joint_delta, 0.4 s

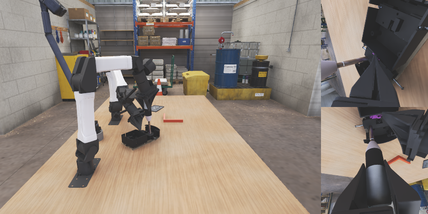R joints 48 3 87 62 89 -1, 297 -38 189, 30 35 -89, -75 66 1, 36. L joints 59 -11 148 -4 106 104, 255 -18 67, 60 -47 -65, -50 41 -76, 0. Camera 368 -1014 498, 0 96 -30, 100 -1 -1

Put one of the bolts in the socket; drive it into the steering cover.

R500547437545500498490
